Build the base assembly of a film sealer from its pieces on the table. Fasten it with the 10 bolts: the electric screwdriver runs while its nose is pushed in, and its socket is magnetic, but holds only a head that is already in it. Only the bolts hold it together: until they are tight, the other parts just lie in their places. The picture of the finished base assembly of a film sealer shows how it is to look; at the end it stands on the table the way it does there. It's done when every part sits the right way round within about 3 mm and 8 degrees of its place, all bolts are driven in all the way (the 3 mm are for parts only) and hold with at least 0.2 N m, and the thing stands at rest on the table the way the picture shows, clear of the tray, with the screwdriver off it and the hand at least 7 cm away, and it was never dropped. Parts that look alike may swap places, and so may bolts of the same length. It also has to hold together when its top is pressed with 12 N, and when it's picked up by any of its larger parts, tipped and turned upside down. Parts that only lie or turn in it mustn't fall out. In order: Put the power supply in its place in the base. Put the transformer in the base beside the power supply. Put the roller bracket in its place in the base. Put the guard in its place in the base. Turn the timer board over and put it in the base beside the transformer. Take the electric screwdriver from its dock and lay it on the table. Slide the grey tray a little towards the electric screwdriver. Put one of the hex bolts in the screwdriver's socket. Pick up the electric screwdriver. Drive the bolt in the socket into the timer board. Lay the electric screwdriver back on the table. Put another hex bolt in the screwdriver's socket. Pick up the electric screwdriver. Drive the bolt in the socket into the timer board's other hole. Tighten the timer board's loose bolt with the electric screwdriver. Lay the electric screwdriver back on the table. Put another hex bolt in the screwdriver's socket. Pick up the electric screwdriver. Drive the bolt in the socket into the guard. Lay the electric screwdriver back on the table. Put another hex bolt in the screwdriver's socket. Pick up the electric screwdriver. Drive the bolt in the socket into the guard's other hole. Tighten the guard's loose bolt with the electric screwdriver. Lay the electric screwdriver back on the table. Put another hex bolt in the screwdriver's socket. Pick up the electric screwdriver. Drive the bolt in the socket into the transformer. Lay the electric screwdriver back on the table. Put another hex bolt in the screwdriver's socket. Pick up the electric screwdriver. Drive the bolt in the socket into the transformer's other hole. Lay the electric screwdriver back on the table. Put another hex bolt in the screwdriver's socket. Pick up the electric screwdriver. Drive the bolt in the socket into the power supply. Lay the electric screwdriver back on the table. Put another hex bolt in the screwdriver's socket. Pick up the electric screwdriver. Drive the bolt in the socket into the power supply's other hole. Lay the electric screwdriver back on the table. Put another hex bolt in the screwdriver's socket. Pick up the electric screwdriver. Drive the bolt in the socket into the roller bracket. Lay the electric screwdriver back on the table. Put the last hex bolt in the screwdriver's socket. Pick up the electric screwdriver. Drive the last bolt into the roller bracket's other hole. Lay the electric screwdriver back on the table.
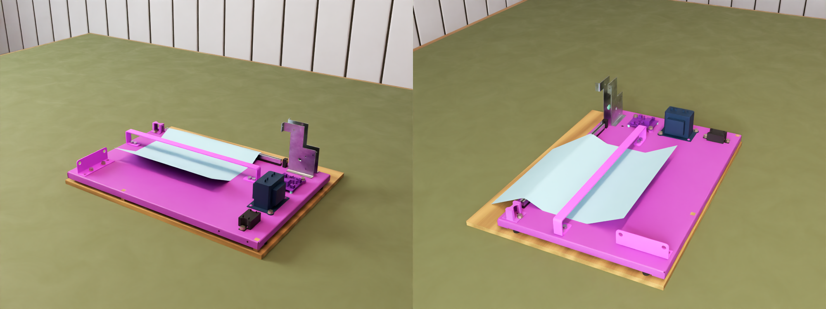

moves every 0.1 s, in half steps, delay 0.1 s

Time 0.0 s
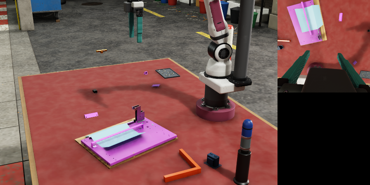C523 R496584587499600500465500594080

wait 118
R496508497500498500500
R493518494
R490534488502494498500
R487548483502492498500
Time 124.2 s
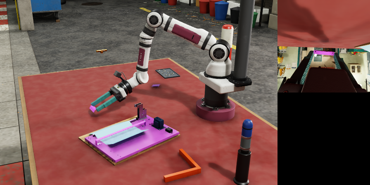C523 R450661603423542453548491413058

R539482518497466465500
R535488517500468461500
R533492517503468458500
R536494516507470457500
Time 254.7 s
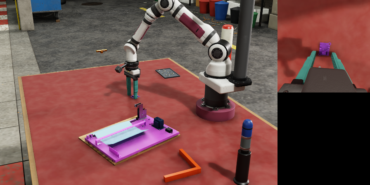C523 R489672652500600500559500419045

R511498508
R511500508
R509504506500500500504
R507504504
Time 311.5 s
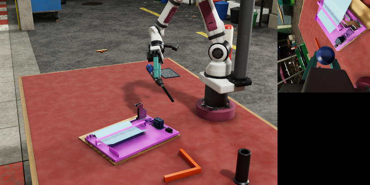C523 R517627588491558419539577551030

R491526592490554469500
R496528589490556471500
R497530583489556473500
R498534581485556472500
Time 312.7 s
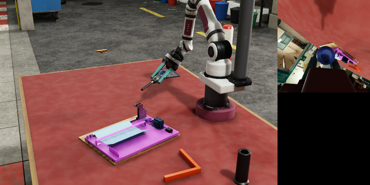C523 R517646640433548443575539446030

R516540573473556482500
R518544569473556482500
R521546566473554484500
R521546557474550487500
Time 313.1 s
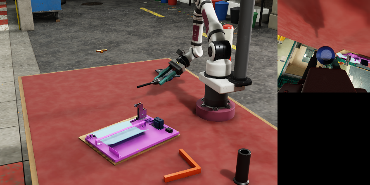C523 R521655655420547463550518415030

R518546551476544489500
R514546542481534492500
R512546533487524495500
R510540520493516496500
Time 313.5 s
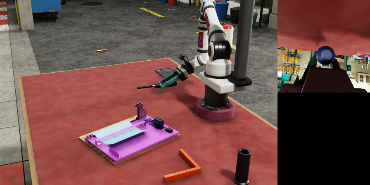C523 R524665664414547477527502404030

R506532509496508497500
R502522502498504498500
R500516500
R500508500
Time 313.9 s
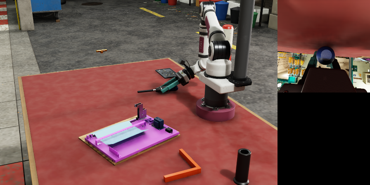C523 R525670665414547480523500403030

R500504500
R498504500
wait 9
R498504500500500498514
R498504500500500498503
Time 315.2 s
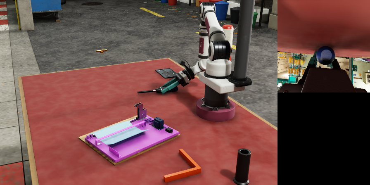C523 R525670665414547480523500403030

hold
hold
hold
hold
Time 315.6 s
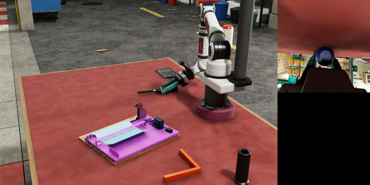C523 R524671665414547480523500403033

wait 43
R500500500500500500509
R500498500
R500492500
R500482500
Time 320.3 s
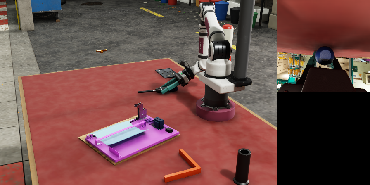C523 R524670665414548480523500403042

R500474500
R498466502
R498460502
R498452502
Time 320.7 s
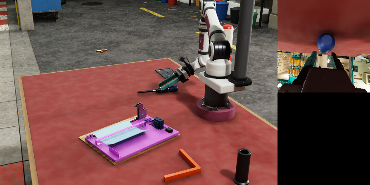C523 R524662665415548480523500403042

R500452510502498498500
R503458525504496493500
R504468542507494485500
R505476556511492478500
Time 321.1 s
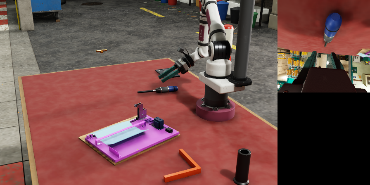C523 R525654670418554480525501403042

R509486573514488472500
R514494593515486466500
R517500604518486461503
R519502608519488459500
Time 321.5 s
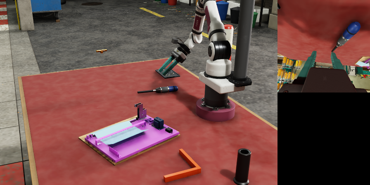C523 R527652689436573479536504407045

R521504608520488461492
R523506607520486461500
R529504606521486459490
R534500603521488459500
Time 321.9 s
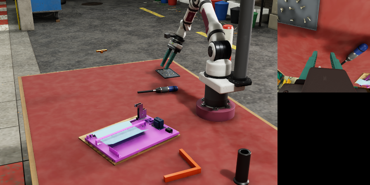C523 R532653711462591484546504412034

R538500602520488461497
R539502598518486463500
R537504587517488465500
R533506570516490471500
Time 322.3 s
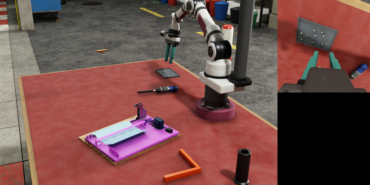C523 R541652733491599495556501417031

R524504554513492478500
R515504538507494485500
R508504522504496491503
hold
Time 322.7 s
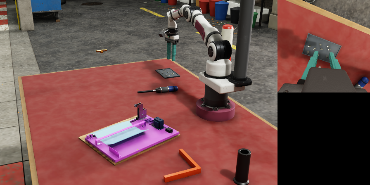C523 R544653740500600499559499419033

R502502502502500500497
hold
R500500500500500500500
hold
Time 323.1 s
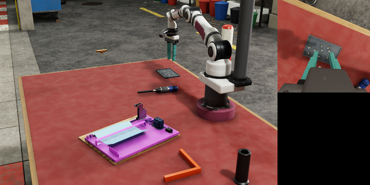C523 R544653740500600500559500419030

hold
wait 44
R499502496500502500500
R496506489500504500500
R495514476500508500500
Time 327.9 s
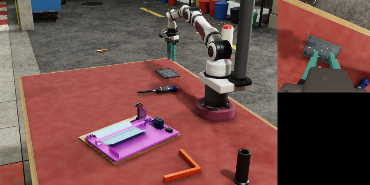C523 R544654739500600500558500418030

R491522463500514500500
R490530451500520500500
R487534442500524500495
R487536442500524500500
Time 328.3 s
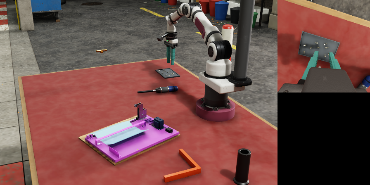C523 R542659731500600500548500412030

R489536447498520500483
R494538458498516500500
R498538471498512500500
R498532481
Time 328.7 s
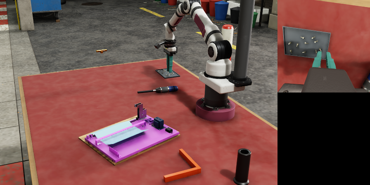C523 R540667721501600500535500406013

R498526491
R498520498
R498514498500500500503
R500508500
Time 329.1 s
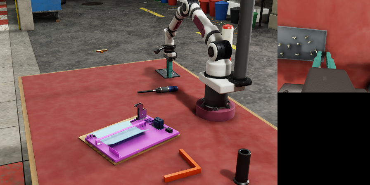C523 R540672719501600499534499406013

R500506500500500500496
hold
hold
R500506498500500500500
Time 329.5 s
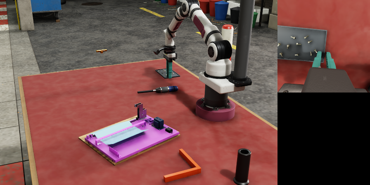C523 R539672719500600500534500406012

hold
hold
hold
hold
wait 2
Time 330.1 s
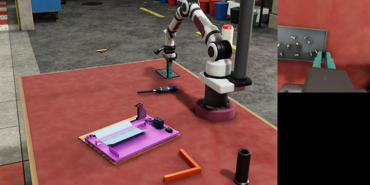C523 R539672719500600500534500406012

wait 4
R500506498500500500488
hold
R500506498498500500500
hold
hold
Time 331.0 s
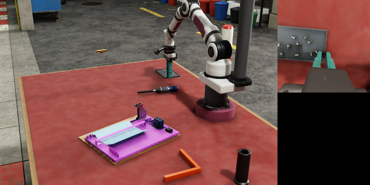C523 R539672719500600500534500406012

hold
hold
hold
R500500500498500500504
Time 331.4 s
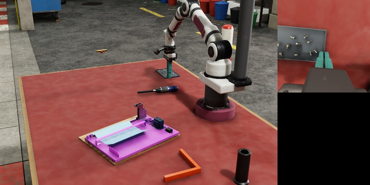C523 R540672719500600500534500406003

hold
R500500500500500500500
hold
hold
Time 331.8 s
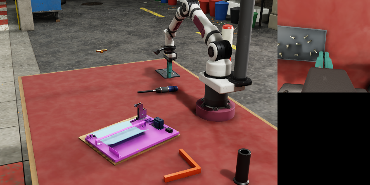C523 R540672719500600499534499406003

hold
hold
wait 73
R500500500500500500505
hold
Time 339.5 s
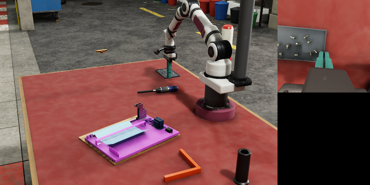C523 R540672719500600499534499406006

R500498500
hold
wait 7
R500500500500500500497
hold
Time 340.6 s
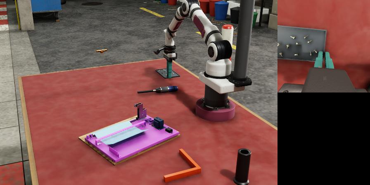C523 R540672719500600499534499406006

hold
R500500500500500500507
R500500500500500500497
hold
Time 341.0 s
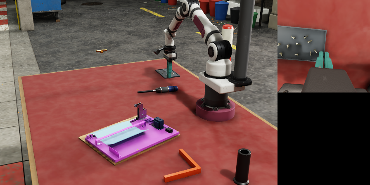C523 R540672719500600500534500406003

hold
R500500500500500500507
hold
hold
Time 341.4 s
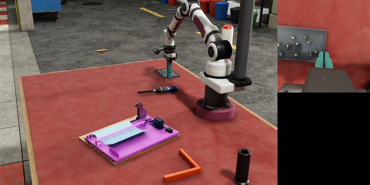C523 R540672719500600500534500406003

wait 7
R500500500500500500490
R500500498
R501500496
R502500492
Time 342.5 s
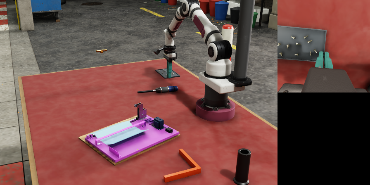C523 R540672719500600500534500406003

R500500488
R501500484
R502500482
R503500476
